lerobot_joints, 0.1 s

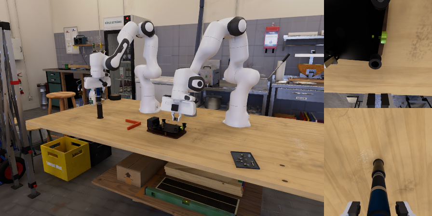R joints -11 -13 -23 154 -8 39 -102, 398 -579 961, 0 0 -100, 97 -26 -1, 52. L joints 35 13 -5 142 -16 14 46, 499 96 882, 21 -3 -98, 0 100 -3, 8. Camera 1516 541 1229, -86 -45 -25, -47 88 0
{"right_j1.pos": -10.9, "right_j2.pos": -13.1, "right_j3.pos": -23.1, "right_j4.pos": 154.0, "right_j5.pos": -8.1, "right_j6.pos": 38.6, "right_j7.pos": -102.2, "right_grip.pos": 65, "left_j1.pos": 35.0, "left_j2.pos": 13.1, "left_j3.pos": -4.7, "left_j4.pos": 142.1, "left_j5.pos": -15.8, "left_j6.pos": 13.9, "left_j7.pos": 45.8, "left_grip.pos": 10}

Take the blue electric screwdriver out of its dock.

{"right_j1.pos": -10.9, "right_j2.pos": -13.1, "right_j3.pos": -23.1, "right_j4.pos": 154.0, "right_j5.pos": -8.1, "right_j6.pos": 38.6, "right_j7.pos": -102.2, "right_grip.pos": 15, "left_j1.pos": 28.4, "left_j2.pos": 12.9, "left_j3.pos": -3.9, "left_j4.pos": 143.9, "left_j5.pos": -11.2, "left_j6.pos": 12.9, "left_j7.pos": 38.8, "left_grip.pos": 11}
